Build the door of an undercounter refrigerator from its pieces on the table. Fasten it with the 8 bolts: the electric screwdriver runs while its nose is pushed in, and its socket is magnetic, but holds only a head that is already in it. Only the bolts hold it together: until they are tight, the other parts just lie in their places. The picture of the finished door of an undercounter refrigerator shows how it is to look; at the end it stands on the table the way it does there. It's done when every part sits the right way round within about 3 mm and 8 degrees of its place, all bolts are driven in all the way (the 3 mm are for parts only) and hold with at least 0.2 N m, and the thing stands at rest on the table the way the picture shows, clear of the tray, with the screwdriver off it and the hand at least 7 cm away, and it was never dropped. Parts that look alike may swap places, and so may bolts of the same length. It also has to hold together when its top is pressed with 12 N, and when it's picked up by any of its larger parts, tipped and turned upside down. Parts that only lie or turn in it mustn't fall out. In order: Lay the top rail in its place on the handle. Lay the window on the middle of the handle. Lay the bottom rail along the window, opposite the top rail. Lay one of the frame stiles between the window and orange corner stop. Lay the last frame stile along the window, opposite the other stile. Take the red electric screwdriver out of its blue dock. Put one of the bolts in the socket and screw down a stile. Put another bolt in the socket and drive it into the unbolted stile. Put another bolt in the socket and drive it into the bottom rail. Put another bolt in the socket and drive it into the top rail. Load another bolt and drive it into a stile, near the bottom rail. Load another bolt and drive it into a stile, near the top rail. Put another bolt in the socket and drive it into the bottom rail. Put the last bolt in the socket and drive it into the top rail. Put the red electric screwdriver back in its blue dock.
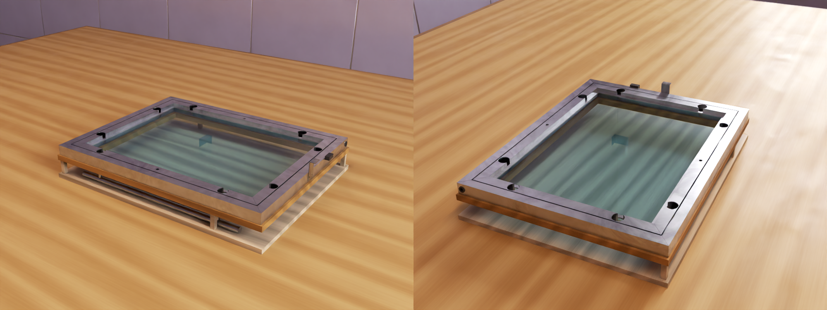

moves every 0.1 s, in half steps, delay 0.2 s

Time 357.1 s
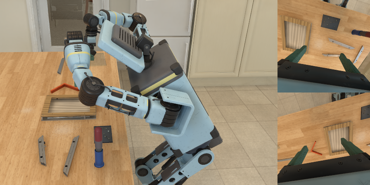C529 R438691700500600499513499401110e503648739 L432685607500600500513500401110e458664543

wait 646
L497500500
L493502499500498503500
L487504500502498507500
L483504499503496510500
L477504497501496511500
L472504496502494514500
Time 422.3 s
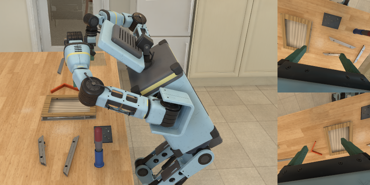C529 R438691700500600499513499401110e503648740 L430686607497600501514502401110e458664542

L467504497502494517500
L461504498504494521500
L458504495503494522500
L454502494503494525500
L449500494504494528500
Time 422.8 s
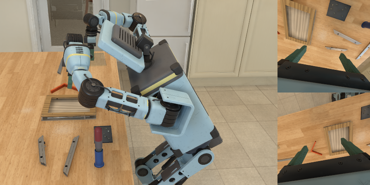C529 R438691700500600499513499401110e503648740 L421687606481598503519507402110e458665540

L445498493504494531500
L442492490504496534500e498512483
L439488488505496536500
L439484488503498538500
L439478488502498540500
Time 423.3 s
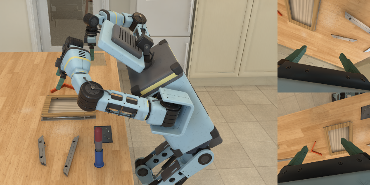C529 R438691700500600499513499401110e503648740 L407686604454589505520516403110e458666536

L437472487502500542500
L440468486500502546500
L444460487499504547500
L450454489498508549500e501516476
L456450491495510549500
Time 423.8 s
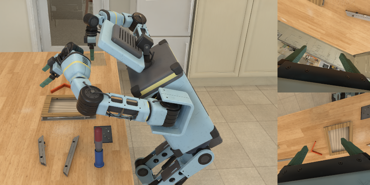C529 R438691700500600499513499401110e503648740 L390679600423564506513524404110e458668530

L464446495495512549500
L472442496494514551500
L484444501489516553500
L495444506485518552500
L505444514484520551500
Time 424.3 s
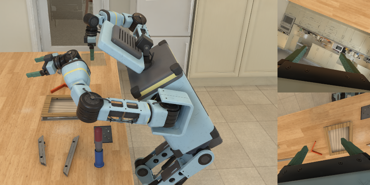C529 R438691700500600499513499401110e503649739 L380664599404523513491520402110e459671523

L517444521481524554500
L528444529475528554500e509508469
L538444539471532554500
L540446546468534551500e509494479
L539458548464532546500
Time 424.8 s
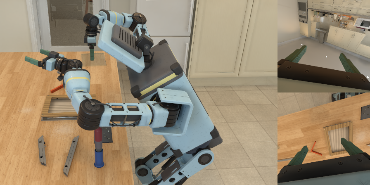C529 R438691700500600499513499401110e503648740 L384649604409480535466490407110e461675515

L537460544461530543500
L535474540459528539500
L534484534458526538500
L534496529455526536500
L532508520453524534500
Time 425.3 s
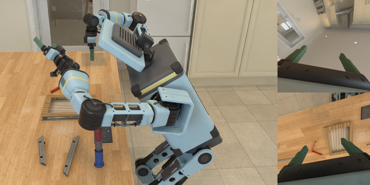C529 R438691700500600500513499401110e503648740 L394639616436466569456443431110e463672511

L529520512453522532500
L524532506449520529500
L520540498448518528500e510482490
L514548488448516525500
L510554477446514524500e509488492
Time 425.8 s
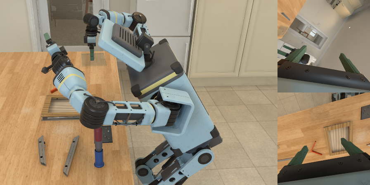C529 R438691700500600499513499401110e503648740 L402644620461488591469408474110e465668508

L504556465446512521500
L495562451445510518500e510492487
L491562437447508517500
L484566419447506512500e512498481
L481564404449504511500
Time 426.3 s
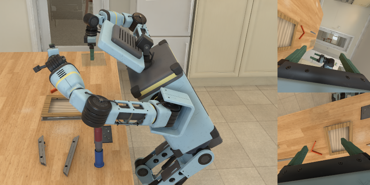C529 R438690700500600499513499401110e503648739 L403659611470528591489404526110e468665505

L481562391450502509500e514502475
L482558382449500506500
L486558375453500502500e516506472
L491552371456500498500
L497550371458500495500e517510475
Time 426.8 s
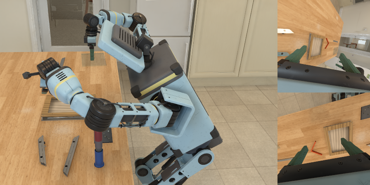C529 R438691700500600499513499401110e503648739 L398676582468564570498426567110e472664499

L504544374459500494500
L510540376462500491500e516508477
L516532381464498487500
L520532386467498487500e515506481
L523526396470498487500
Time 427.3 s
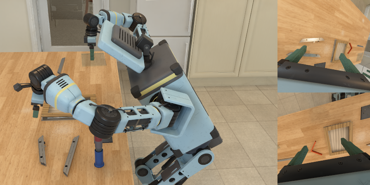C529 R438690700500600499513499401110e503649739 L399688547472587541495456590110e477666491

L526520404474498485500e512508484
L529514411477498484500
L529516416479498484500
L529512426483498486500e513506487
L528508435484496488500
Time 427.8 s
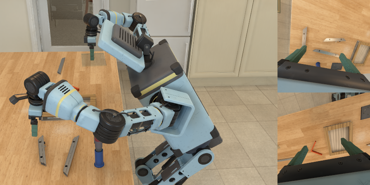C529 R438691700500600500513499401110e503648740 L406694520484597517489481598110e481668486

L527506445487498487500
L525502451489498489500
L522504459490498490500e505506494
L517502468492498491500
L514502475493498492500
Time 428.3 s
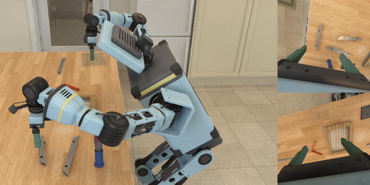C529 R438691700500600499513499401110e503649739 L413696504495600504485495599110e485668483

L511500483
L507500491498500499500
L502500497498500499500
hold
hold
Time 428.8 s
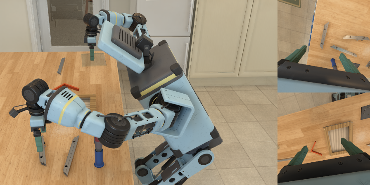C529 R438691700500600499513499401110e503649739 L416696499500600500485500599110e486669482

hold
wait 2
R498500503
R492502507500502503500
R485504509502502507500
R479504514501502511500e505498504
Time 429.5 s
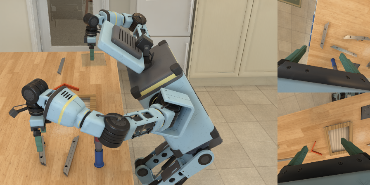C529 R438691701500600500512500401110e503649739 L416696499500600500484500599110e486669482

R474504520502504514500
R469502527503506515500
R463504532504506518500e506508505
R456502537506506522500
R454502543509506525500e509508507
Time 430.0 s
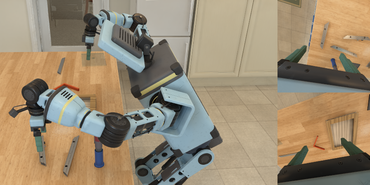C529 R431692706489599502508503400110e504650741 L416696499500600500484500599110e486668482

R449500549509504527500 Le497506500
R447498555511504529500e511512509
R445496561512504530500
R443490567515504532500e512510507
R442490571517504533500
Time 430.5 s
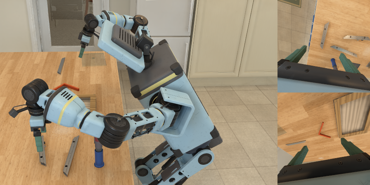C529 R417692720465593511502513401110e506653743 L416696499500600500484500599110e485669482

R444484575520502536500e513516510
R445482577523498536500
R448478576526496535500e511518509
R451476576528496532500
R455472574531492532500e510520510
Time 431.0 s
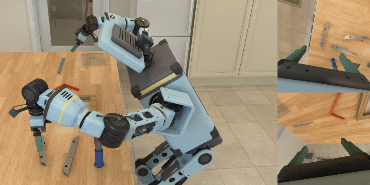C529 R402688740439574526495529405110e509657745 L416696499500600500484500599110e485669482

R459472569534490531500
R464474563537488531500e510526510
R467478553539484528500
R470480542543480523500
R473486532544478519500
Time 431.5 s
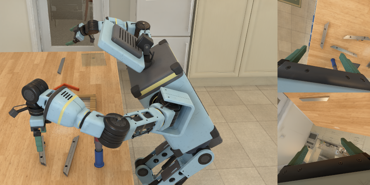C529 R391682758418543538491555417110e512663748 L416696499500600500484500599110e485669482

R474494520545476517500
R477502507546472513500
R479510494547470508500
R481510482549466508500
R481506472552462508500
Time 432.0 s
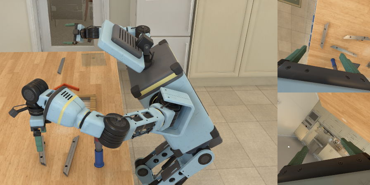C529 R384680764406515529497584446110e513671750 L416696499500600500484500599110e485669482

R483498464557460509500
R488498457559458508500
R493508454560458504500
R496524454560458498500
R500540454559458495500e483530499
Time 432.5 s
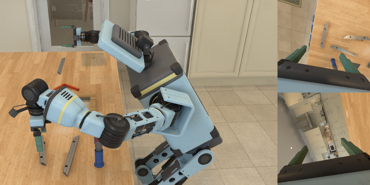C529 R380681755400502496502600496110e512679751 L416696499500600500484500599110e485669482

R505554461559458493500
R510566467558460487500 L500500500
R514574475558464484500
R519584482555464482500e478516496
R523586493553466478500
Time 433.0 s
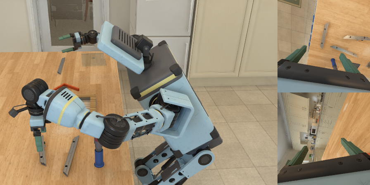C529 R381694744409521464500586551110e507686751 L416696499500600500484500599110e485670482

R528584504551468474500e476512494
R530588511548470471500 Le497508500
R534574519545472472500e476506494
R539574525542476469500
R540556533539478469500
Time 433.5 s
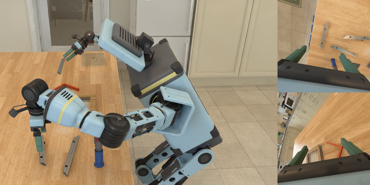C529 R388718744431559458495553584110e501691749 L416697499500600500484500599110e486669482

R541558535536480467500
R539544538535482469500e478500493
R541536539532484469500
R541526539528488471500
R540520536525490471500
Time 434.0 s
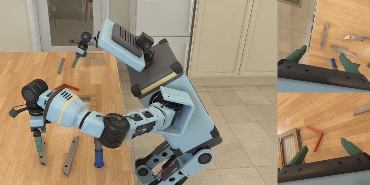C529 R398732754460588473488524596110e495692747 L416697499500600500484500599110e486669482

R537514534521492473500
R534508531518494476500
R531504529517494478500
R527502524513496480500
R522500520511498483500
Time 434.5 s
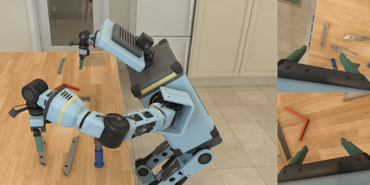C529 R409737763485598490483507598110e491692746 L416696499500600500484500599110e485669482

R521498516511498486500
R516498512509498489500
R511498509505498491500
R506498505
R503500502501500498500
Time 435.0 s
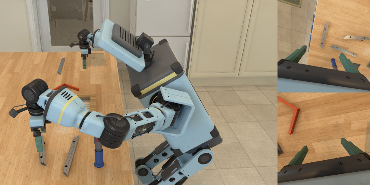C529 R414736768498600499481501598110e488692744 L416696499500600500484500599110e485669482

hold
hold
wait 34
L500504500500500500460
L500510500500500500460
L500524500500500500460e506498495
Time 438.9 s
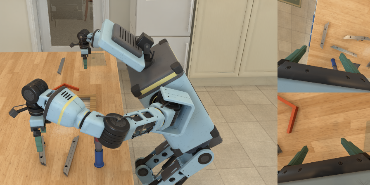C529 R415736768500600500481500598110e488692744 L416696499500600500484500599110e485669482

L499540502
L499556502500500500460
L500572500500500500460
L501586498502500501466
L498592499e511534486
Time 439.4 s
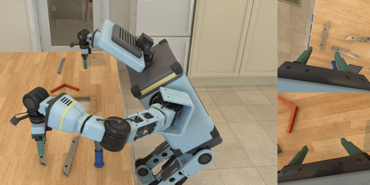C529 R415736768500600500481500598110e488692744 L416707499500600499484501599067e487672480

L498596499
L499596502
L502594501
L501590498500500500500
L501580498
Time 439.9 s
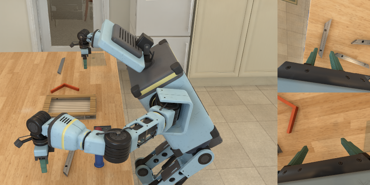C529 R415736768500600500481500598110e488692744 L416733499500600500484500599040e489682477

L501566498
L501548498
L498532499
L500518500
hold
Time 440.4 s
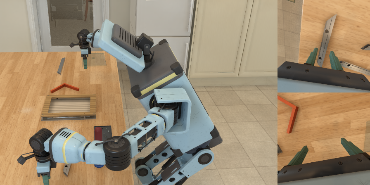C529 R415736768500600500481500598110e488692744 L416751498500600500484500599040e489690476

hold
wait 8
L500502500
L497506500
L496514502
L498524503
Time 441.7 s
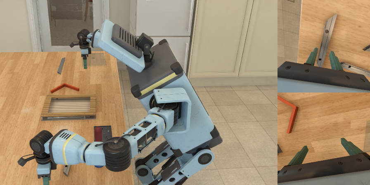C529 R415736768500600500481500598110e488692744 L416752498500600500484500599040e489691476

L499528502
L497528500
L497524500
L500518500
L500510500
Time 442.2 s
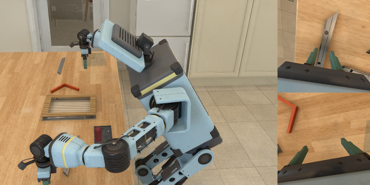C529 R415736768500600500481500598110e488692744 L415758499500600500484500599040e488693477

hold
hold
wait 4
L502502501
hold
L500502500
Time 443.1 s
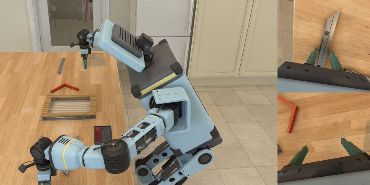C529 R415736768500600500481500598110e488692744 L415761499500600500484500599040e488694477

L500502500501500498460
hold
hold
hold
hold
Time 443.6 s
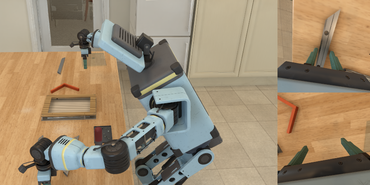C529 R415736768500600500481500598110e488692744 L415761499501600500484500599040e488695477

hold
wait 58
R500500500500500500460
R500504500500500500460 L500496500
R500510500500500500460 L500492500
R500520500500500500460 L500484500
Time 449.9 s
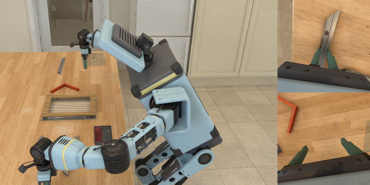C529 R415736768500600500481500598105e488692744 L415761499501600500484500599023e488695477

R500530500500500500460 L501476498
R499534502500500500460 L501464498
R499532502 L500454500
R500524500 L499440502
R500516500 L498430499
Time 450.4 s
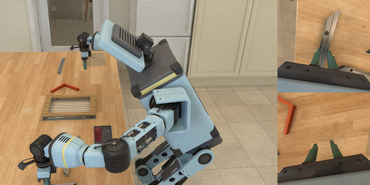C529 R415742768500600500481500598033e488694744 L415756499501600500484500599023e488693477

R500510500 L501422498
L502418497
L501416498
L498418499
L499430502e496466505
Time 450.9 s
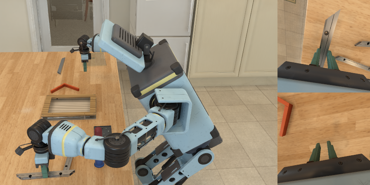C529 R415746768500600500481500598022e488695744 L415737499500600500484500599023e489686476

Re502496501 L502444501
L500464500
L497478500
L500492500
R500500500 L500496500
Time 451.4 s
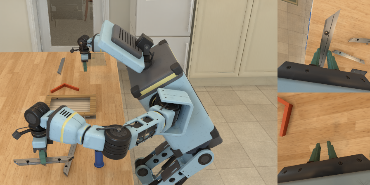C529 R415746768500600500481500598022e488694744 L415719499500600501484500599023e488678478

hold
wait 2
B500499500
B499496500
B499492500
B498488500
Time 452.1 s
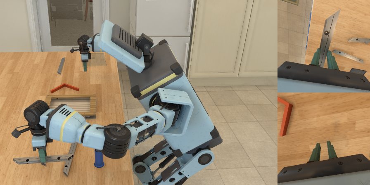C529 R415746768500600500481500598022e488694745 L415718499501600501484500599023e488678478

B498485500
B497482500
B497478500
B496475500
B496473500
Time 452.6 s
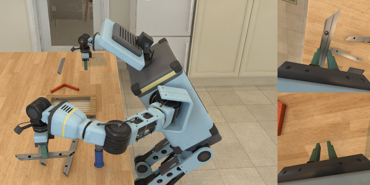C529 R415746775500600500481500598022e488694751 L416718506501600501484500599023e488678485

B496470499
B495468499
B495466500
B494464500
B494463500
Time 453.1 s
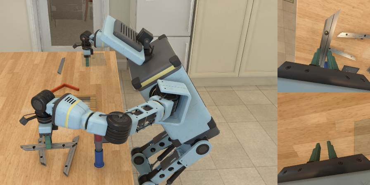C529 R415746791500600500481500598022e489694767 L416718521501600501485500599023e488678501

B494463500
B495462500
B495461499
B494461499
B494462500
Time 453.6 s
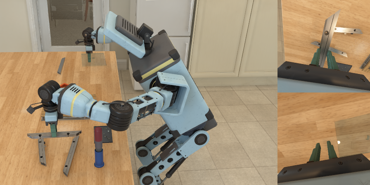C529 R416746811500600500481500598022e490694788 L416718542501600501485500599023e489678521

B494463500
B495465500
B495466500
B495468500
B495470500
